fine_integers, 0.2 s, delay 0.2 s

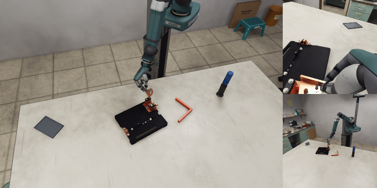R 108 -564 126, 49 -19 -85, -62 -76 -18, 0, tips 16 40 124, 17 54 126, 6 45 63. Base. Camera 514 -1275 1047, -33 55 -76, 86 52 0
10837,-56432,12577,28190,-10805,8495,0,1602,4005,12402,1698,5354,12560,629,4480,6312,0,0,0

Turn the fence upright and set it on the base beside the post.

13851,-64071,10865,27740,-9911,9096,11,1826,5105,12008,1860,4180,12118,629,4479,6297,1,0,1
